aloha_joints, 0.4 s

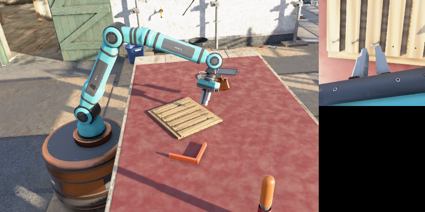R joints 17 25 84 -22 84 -58, 787 -310 63, -29 -31 -91, -71 70 -1, 15. Base. Camera 611 -1668 832, -4 87 -49, 100 0 -8
[0.300, 0.433, 1.458, -0.377, 1.460, -1.004, 0.14, 0.000, 0.000, 0.000]

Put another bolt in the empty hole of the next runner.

[0.290, 0.436, 1.451, -0.371, 1.465, -1.003, 0.14, 0.000, 0.000, 0.000]
